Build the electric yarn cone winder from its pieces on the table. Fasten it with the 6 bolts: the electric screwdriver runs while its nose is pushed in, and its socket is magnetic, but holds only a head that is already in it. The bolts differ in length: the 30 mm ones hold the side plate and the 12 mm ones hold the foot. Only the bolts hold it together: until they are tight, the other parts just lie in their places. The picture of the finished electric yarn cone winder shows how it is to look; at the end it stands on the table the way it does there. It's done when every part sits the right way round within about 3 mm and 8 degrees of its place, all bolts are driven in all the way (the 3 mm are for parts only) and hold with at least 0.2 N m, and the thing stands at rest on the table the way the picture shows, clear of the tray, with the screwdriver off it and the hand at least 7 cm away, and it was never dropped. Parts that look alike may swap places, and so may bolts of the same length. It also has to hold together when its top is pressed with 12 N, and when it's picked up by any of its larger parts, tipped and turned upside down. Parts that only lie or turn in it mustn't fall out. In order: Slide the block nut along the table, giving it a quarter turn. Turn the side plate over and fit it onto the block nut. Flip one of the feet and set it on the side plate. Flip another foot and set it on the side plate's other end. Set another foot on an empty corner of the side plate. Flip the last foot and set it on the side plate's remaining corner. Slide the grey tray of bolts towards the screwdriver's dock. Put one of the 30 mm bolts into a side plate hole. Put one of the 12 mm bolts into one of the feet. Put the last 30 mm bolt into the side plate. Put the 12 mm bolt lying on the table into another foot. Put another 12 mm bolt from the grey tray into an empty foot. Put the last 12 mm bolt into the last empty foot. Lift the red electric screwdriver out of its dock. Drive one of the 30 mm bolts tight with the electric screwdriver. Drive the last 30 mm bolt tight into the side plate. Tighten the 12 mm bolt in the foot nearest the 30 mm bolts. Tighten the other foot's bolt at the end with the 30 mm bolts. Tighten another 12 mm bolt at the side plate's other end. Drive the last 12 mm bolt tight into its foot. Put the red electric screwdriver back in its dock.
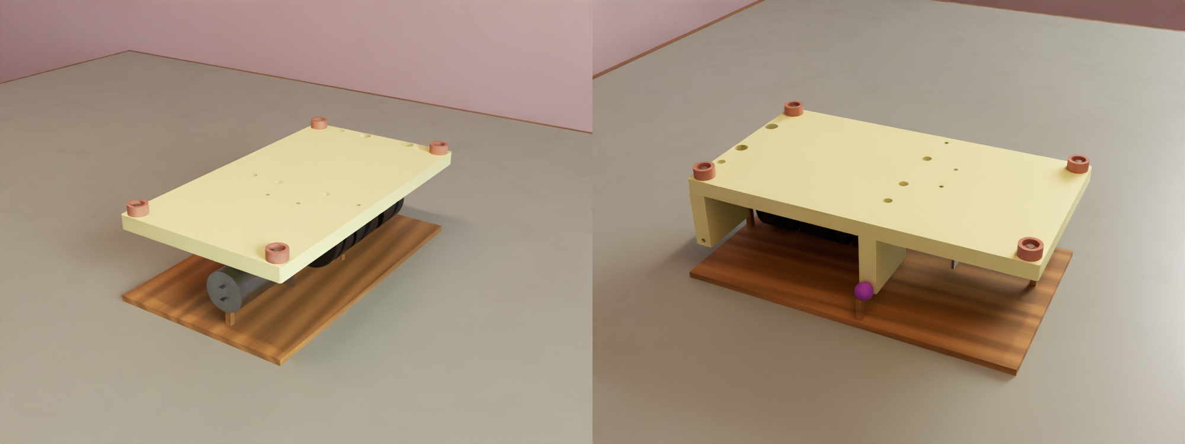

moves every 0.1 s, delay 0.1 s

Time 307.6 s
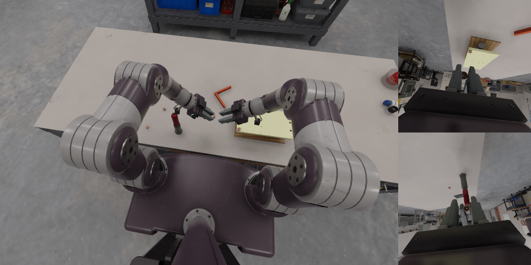C566 R527672343429570511485500401030e562574299 L517673345570571489516500599017e468575312

hold
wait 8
R497500499
R492500500
R489501501
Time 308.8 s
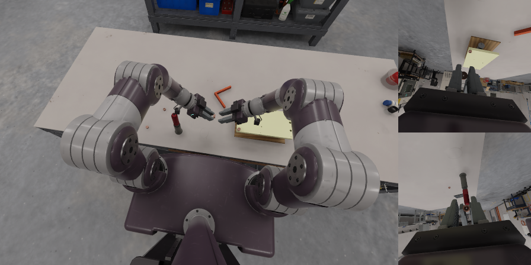C566 R526672343429570510485500401030e561574299 L517673345570571489516500599017e468575312

R489501501
R492500500
R496499499
hold
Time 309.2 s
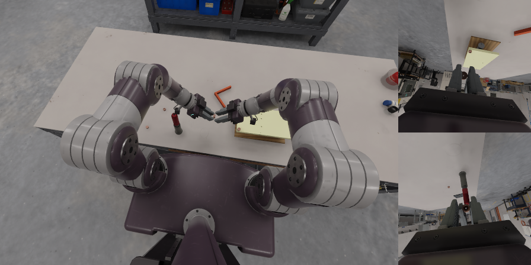C566 R523673344429570510485500401030e559575299 L517673345570571489516500599017e468575312

hold
R500500499500500500470
hold
hold
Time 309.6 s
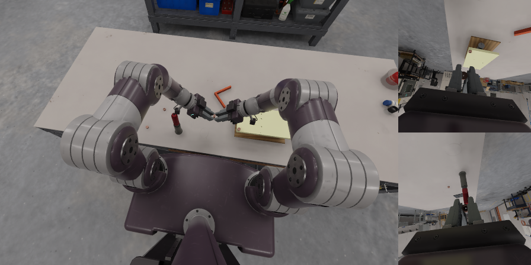C566 R522673344429570510485500401018e559575299 L517673345570571489516500599017e468575312

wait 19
L499499498500500500514
L499499498500500500513
hold
hold
